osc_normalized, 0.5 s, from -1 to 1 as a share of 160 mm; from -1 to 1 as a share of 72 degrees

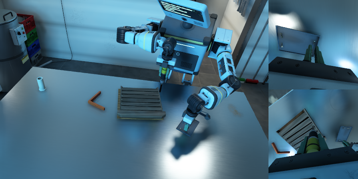R 429 -48 230, 0 0 -100, -4 100 0, 32. L 627 180 38, 0 0 -100, 97 -25 0, 11. Base. Camera 1493 109 937, -74 -24 -63, -36 93 7

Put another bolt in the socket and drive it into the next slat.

[0.119, 0.296, 0.339, 0.002, 0.002, -0.026, 0.73, 0.000, 0.000, 0.000, 0.000, 0.000, 0.000, 0.80, 0.000, 0.000, 0.000]
